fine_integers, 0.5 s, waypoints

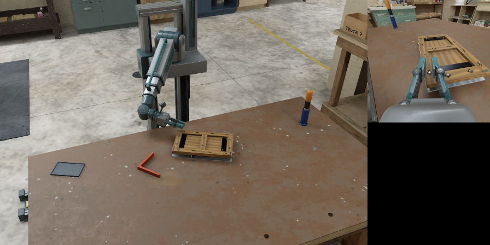R 583 -98 86, 61 78 -17, 79 -61 3, 13. Base. Camera 2134 -567 1209, -79 25 -56, 31 95 -2
58335,-9765,8568,-18306,-9279,-15701,1336,0,0,0

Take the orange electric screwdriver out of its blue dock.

58491,-8675,9143,-18347,-9250,-15700,5336,-24,71,-3
